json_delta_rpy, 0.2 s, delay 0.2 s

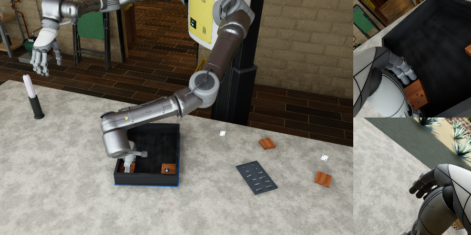R 809 27 321, 0 0 -100, 71 71 0, 79, tips 11 4 134, 25 98 136, 6 99 136, -11 99 131. L 643 400 37, 3 -2 -100, 45 90 0, 57, tips 13 -14 134, 25 -87 136, 7 -88 135, -11 -88 131. Base. Camera 845 1207 863, -36 -72 -59, -90 44 0

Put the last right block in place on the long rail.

{"left": {"position": {"x": -1.0, "y": 0.6, "z": 27.9}}}
